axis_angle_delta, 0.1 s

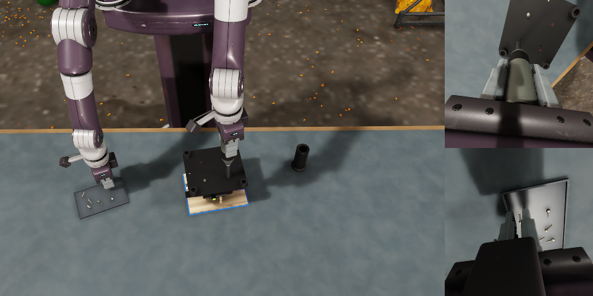R 474 -222 30, 0 1 -100, 94 34 0, 12. L 517 138 260, -2 2 -100, -95 -30 1, 36. Base. Camera 1145 117 1101, -59 1 -81, 2 100 -1

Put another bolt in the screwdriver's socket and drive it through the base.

right position: 0.0 0.0 0.0; gripper: 0.9
left position: 0.0 0.0 -0.3; rotation: -0.15 -0.96 -0.22 0.2; gripper: 2.6
base: 0.0 0.0 0.0
